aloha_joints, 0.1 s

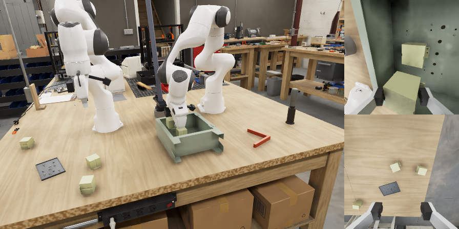R joints 33 -21 -38 138 -15 60 -88, 501 -418 318, 0 0 -100, 100 3 0, 62. L joints 28 20 19 128 16 52 -53, 360 -22 116, -43 -1 -90, 90 3 -43, 54. Camera 1413 -333 582, -89 26 -37, 30 95 -5
[0.489, 0.343, 0.323, 2.226, 0.275, 0.911, -0.934, 0.68, 0.572, -0.371, -0.666, 2.415, -0.261, 1.041, -1.528, 0.78]

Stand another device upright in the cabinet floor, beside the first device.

[0.495, 0.381, 0.321, 2.230, 0.269, 0.863, -0.933, 0.62, 0.572, -0.370, -0.666, 2.415, -0.260, 1.042, -1.529, 0.77]
